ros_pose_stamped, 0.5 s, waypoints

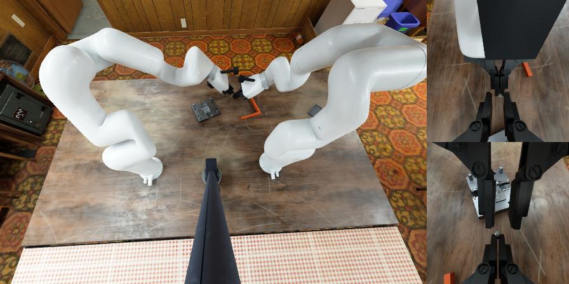R 435 -166 121, 0 76 -65, 100 3 3, 2. L 437 -116 166, 0 -64 -77, -100 0 0, 15. Camera -104 -3 782, 36 -2 -93, -5 -100 0
right_pose: {position: {x: 0.4348, y: -0.1662, z: 0.1205}, orientation: {x: -0.628, y: -0.657, z: -0.302, w: 0.289}}
right_gripper: {position: 0.0018}
left_pose: {position: {x: 0.4370, y: -0.1165, z: 0.1659}, orientation: {x: 0.663, y: -0.666, z: 0.242, w: 0.241}}
left_gripper: {position: 0.0150}

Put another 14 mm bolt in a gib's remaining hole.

right_pose: {position: {x: 0.4375, y: -0.1457, z: 0.1124}, orientation: {x: -0.642, y: -0.638, z: -0.300, w: 0.300}}
right_gripper: {position: 0.0000}
left_pose: {position: {x: 0.4376, y: -0.1156, z: 0.1609}, orientation: {x: 0.664, y: -0.666, z: 0.243, w: 0.239}}
